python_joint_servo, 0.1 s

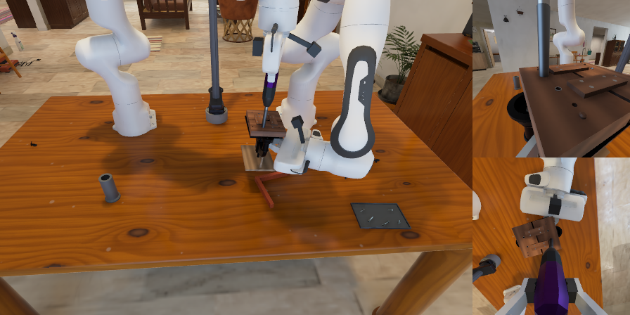R joints 29 14 28 93 -8 73 -16, 439 148 392, 2 0 -100, 96 -27 2, 32. L joints -6 28 5 130 66 99 21, 443 162 173, -42 -91 3, -91 42 -1, 2. Camera 1118 3 669, -78 6 -63, 7 100 1
right.servo_j([0.509, 0.246, 0.482, 1.628, -0.139, 1.280, -0.281])
right.gripper.move(0.032)
left.servo_j([-0.100, 0.491, 0.091, 2.265, 1.146, 1.727, 0.363])
left.gripper.move(0.002)

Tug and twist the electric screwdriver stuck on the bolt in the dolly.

right.servo_j([0.506, 0.254, 0.483, 1.632, -0.128, 1.278, -0.287])
right.gripper.move(0.024)
left.servo_j([-0.088, 0.458, 0.093, 2.279, 1.151, 1.708, 0.384])
left.gripper.move(0.000)
